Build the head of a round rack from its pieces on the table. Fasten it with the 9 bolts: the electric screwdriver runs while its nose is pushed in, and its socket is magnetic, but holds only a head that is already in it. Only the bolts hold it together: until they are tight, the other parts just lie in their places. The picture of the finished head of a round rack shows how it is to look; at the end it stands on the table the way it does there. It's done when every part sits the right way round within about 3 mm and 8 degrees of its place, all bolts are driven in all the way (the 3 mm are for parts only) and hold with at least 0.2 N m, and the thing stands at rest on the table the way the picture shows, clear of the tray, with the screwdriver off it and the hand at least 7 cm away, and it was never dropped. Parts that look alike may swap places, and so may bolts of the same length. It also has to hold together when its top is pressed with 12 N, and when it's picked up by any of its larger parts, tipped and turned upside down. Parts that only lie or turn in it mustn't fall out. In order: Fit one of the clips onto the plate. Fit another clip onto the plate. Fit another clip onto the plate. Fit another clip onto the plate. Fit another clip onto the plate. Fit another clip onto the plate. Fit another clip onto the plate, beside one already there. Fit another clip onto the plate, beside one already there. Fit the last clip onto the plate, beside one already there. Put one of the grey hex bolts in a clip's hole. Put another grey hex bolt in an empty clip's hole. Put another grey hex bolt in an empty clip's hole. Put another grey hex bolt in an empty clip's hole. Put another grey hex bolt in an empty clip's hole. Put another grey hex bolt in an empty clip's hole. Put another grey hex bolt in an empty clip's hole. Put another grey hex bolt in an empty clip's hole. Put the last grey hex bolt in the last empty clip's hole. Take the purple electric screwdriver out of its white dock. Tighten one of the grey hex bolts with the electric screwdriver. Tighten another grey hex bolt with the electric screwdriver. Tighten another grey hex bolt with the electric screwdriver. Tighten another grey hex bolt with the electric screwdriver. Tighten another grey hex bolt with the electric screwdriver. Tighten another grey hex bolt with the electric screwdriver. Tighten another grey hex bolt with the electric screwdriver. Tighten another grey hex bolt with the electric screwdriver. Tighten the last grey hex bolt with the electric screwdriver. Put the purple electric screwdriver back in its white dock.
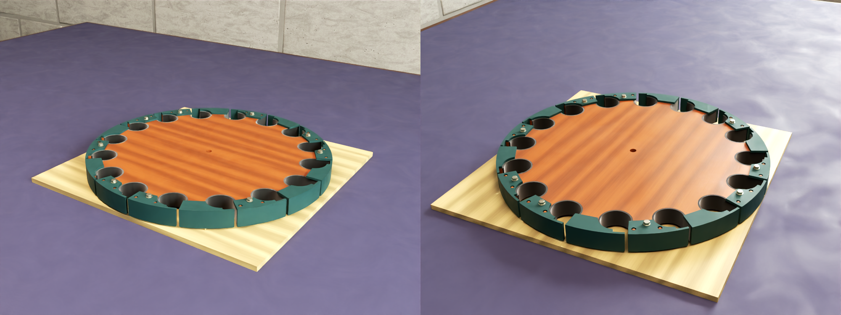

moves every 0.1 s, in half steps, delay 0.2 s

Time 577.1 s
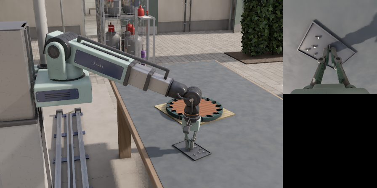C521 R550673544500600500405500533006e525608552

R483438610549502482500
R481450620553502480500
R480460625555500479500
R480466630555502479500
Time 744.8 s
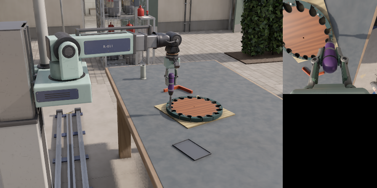C521 R538636638499600500402499480031e515578629

hold
hold
R500506500
R500508500
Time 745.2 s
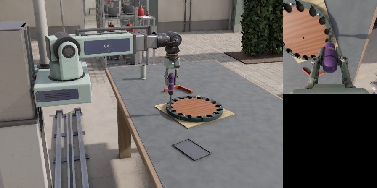C521 R538636638499600500402499480031e515578629

hold
hold
hold
hold
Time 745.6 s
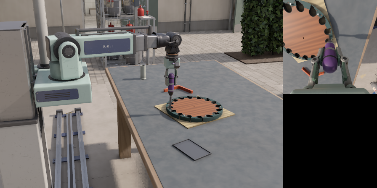C521 R538636638499600500402499480031e515579629

hold
R500506500
hold
hold
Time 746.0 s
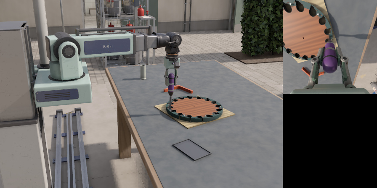C521 R538636638499600500402499480031e515579629

R500506500
hold
hold
hold
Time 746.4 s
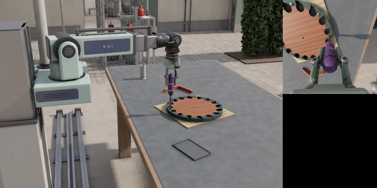C521 R538636638499600500402499480031e514579629

R500508500
hold
hold
hold
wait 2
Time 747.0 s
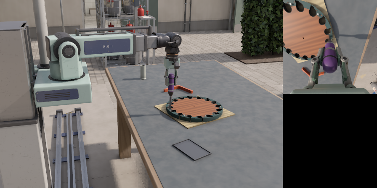C521 R538636638499600500402499480031e514579629

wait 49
R502498499
R503476501
R511458492
R525450470
